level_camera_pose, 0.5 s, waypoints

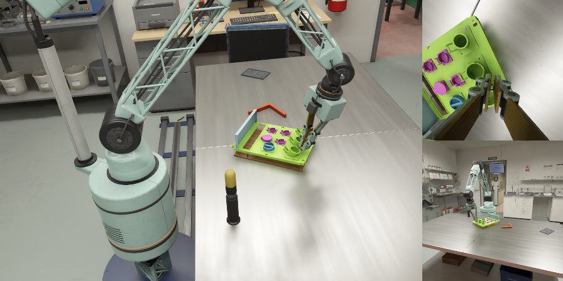R 296 866 1181, -24 96 12, 46 23 -86, 6. Base. Camera 1708, -5 57 82, 100 9 0
R574716545476596512546523414006 B500500500

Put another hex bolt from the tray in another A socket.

R573717545475596512546523414000
